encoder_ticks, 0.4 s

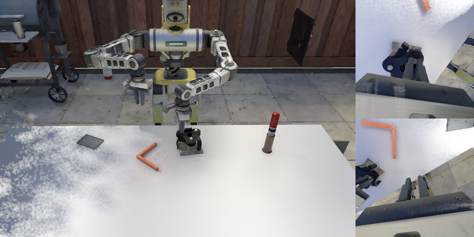R joints 86 43 -77 103 -90 101 79, 442 -180 970, 0 -1 -100, -35 -94 0, 18. L joints 80 9 -87 65 -99 87 -27, 515 20 859, -2 -1 -100, -99 -13 2, 9. Torso joints 385. Base. Camera 1594 -27 1685, -82 2 -58, 2 100 1
3026,2542,1170,3219,1019,3192,2951,18,2954,2153,1059,2793,926,3034,1742,9,385,0,0,2048

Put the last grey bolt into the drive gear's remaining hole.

3027,2543,1170,3220,1019,3192,2951,18,2950,2153,1057,2790,924,3030,1741,0,385,0,0,2048
